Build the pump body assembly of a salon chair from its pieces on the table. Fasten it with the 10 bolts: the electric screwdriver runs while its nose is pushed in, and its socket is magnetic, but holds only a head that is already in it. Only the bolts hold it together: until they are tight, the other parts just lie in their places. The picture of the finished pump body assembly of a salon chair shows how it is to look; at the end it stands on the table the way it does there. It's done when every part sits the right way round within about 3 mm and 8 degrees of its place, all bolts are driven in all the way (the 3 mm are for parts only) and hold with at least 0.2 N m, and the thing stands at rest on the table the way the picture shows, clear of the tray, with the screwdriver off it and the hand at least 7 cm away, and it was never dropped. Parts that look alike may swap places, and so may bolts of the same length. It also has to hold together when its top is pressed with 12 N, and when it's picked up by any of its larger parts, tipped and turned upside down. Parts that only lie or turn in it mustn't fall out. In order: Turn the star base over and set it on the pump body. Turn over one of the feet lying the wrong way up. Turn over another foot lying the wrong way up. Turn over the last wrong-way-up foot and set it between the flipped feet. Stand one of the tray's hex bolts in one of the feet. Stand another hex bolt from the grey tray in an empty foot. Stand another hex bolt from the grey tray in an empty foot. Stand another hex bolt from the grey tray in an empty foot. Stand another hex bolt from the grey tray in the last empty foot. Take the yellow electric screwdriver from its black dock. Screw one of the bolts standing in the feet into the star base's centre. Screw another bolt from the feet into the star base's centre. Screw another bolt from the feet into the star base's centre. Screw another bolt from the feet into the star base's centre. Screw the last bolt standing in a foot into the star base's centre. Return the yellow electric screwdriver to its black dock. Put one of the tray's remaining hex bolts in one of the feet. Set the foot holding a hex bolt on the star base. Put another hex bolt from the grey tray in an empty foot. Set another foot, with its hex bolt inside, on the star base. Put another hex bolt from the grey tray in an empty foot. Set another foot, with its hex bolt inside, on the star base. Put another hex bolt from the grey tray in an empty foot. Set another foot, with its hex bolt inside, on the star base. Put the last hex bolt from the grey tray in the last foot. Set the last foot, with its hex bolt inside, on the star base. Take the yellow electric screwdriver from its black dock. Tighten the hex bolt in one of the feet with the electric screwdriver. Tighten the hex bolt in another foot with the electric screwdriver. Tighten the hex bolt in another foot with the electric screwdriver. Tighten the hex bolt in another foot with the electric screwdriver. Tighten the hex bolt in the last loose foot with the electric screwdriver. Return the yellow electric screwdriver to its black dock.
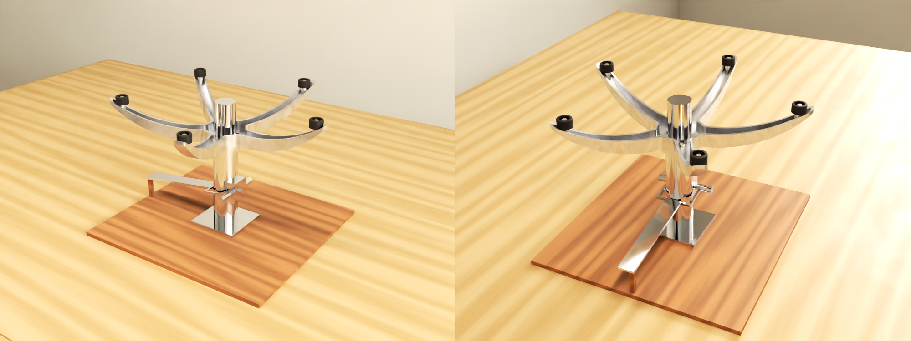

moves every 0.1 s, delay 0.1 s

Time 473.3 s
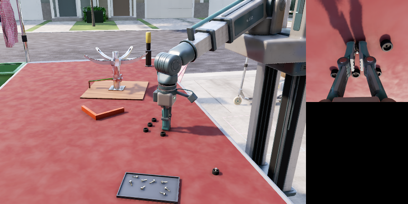C522 R514610474500600500465500406006e532548490

hold
R500500500
hold
hold
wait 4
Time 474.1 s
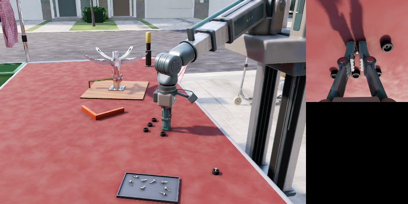C522 R514611474500600500465500406006e532548490

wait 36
R500500499500500500514
R501500499500500500506
hold
hold
hold
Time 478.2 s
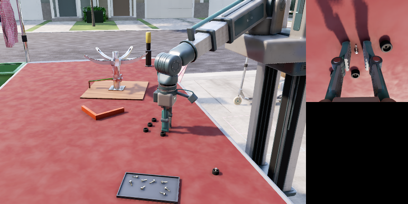C522 R514610473500600500465500406018e532548490

hold
hold
R500498500
R500495500
R499493500500491500500
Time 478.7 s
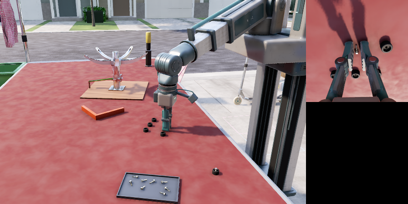C522 R514610473500600500465500406012e532548490

R499493501500480500500
R498495501500468500500
R498497501500461500500
R498499500500457500500
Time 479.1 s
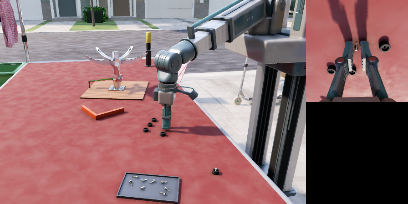C522 R514608473500600500486500401012e532546490

R499499500500456499500
R499500500500456499500
R499500501500456500500
R498500501499455500500
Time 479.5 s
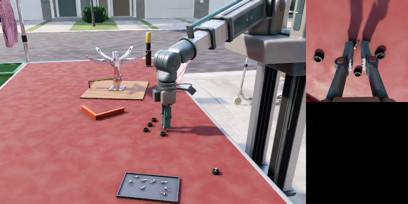C522 R514608474501600500533500406012e531546490

R499500501499455500500
R498499501500455500500
R498499501500455500500
R498499501500455500500
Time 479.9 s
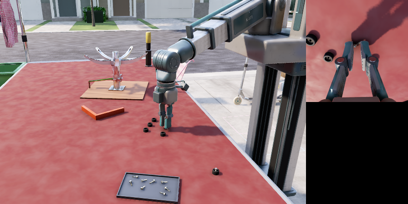C522 R513608474501600499570499428012e530546490

R498500501500455500500
R498500501500456500500
R498500501499456500500
R498499501499456500500
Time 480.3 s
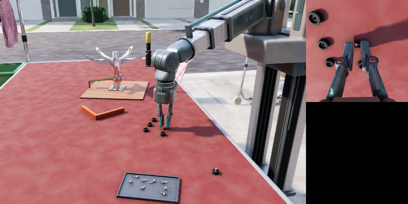C522 R513608475501600500595499470012e530546490

R498499500499455500500
R498499500500455500500
R498500500500455500500
R497500500500455500500
